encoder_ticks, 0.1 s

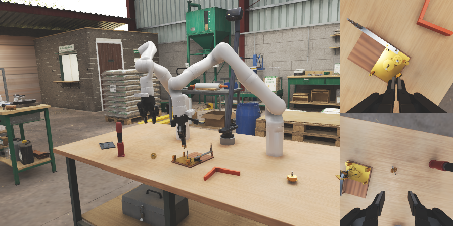R joints -28 33 -61 95 29 70 -28, 479 -244 992, -1 3 -100, 18 -98 -3, 49. L joints 57 44 27 79 -17 66 34, 459 -20 894, -3 8 -100, 89 46 1, 3. Camera 1568 829 1297, -75 -63 -18, -64 77 -5
1726,2422,1358,3126,2373,2841,1731,49,2697,2543,2353,2945,1856,2800,2434,3

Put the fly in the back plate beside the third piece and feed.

1732,2411,1370,3133,2380,2839,1713,49,2713,2557,2363,2932,1867,2811,2406,0
